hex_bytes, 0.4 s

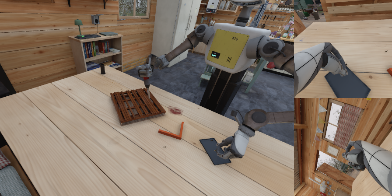R 60 259 621, 57 -34 -75, -81 -10 -58, 0, tips 25 84 119, 25 83 97, 6 39 68, -12 34 64. L 394 553 381, -42 88 23, 26 -12 96, 0, tips 19 -45 122, 20 -57 123, 7 -49 69, -11 -46 61. Base. Camera 605, 5 57 82, 100 -9 0

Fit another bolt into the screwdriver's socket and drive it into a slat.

7008CCACD86495AA28FEC8008008008008008008008008008008008008EC82B7A67C59A27C9FF5800800800800800800800800800800800800800800800
